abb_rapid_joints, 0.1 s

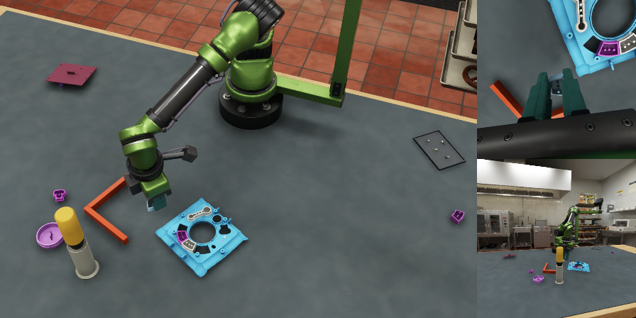R joints -26 41 -48 97 8 75 -12, 412 -66 77, -14 -2 -99, 64 76 -10, 19. Camera 990 333 993, -61 -23 -76, -35 94 0
MoveAbsJ [-26.3,41.1,-47.7,97.0,7.8,75.3,-11.8], vmax, fine, tool0;
g_MoveTo 19.2;

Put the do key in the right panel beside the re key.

MoveAbsJ [-32.9,44.2,-49.0,93.5,8.7,78.5,1.4], vmax, fine, tool0;
g_MoveTo 0.0;
